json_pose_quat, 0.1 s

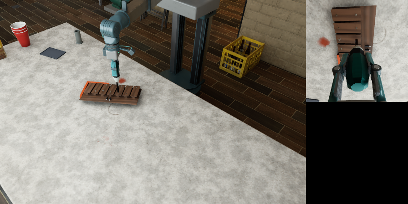R 849 258 182, 1 1 -100, 80 60 2, 33. Base. Camera 1465 1122 936, -52 -51 -68, -70 72 0
{"arm": {"position": [0.849, 0.258, 0.182], "rotation": [0.002, 0.447, 0.894, 0.008], "gripper": 0.033}, "base": [0.000, 0.000, 0.000]}

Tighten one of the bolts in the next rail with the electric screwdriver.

{"arm": {"position": [0.849, 0.258, 0.184], "gripper": 0.015}}
